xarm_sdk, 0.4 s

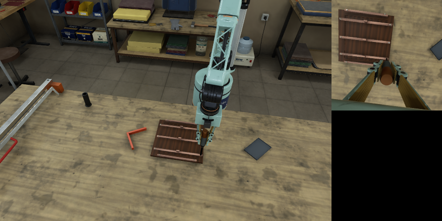R 403 -542 156, 0 0 -100, 77 64 0, 30. Base. Camera 856 -1169 1120, -56 45 -70, 63 78 0
arm.set_servo_cartesian([403.2, -541.7, 156.0, -180.0, -0.1, 129.8])
arm.set_gripper_position(144)
base.move(0.0, 0.0, 0.0)

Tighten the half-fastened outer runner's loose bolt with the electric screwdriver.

arm.set_servo_cartesian([403.2, -541.7, 154.5, -180.0, 0.4, 129.7])
arm.set_gripper_position(2)
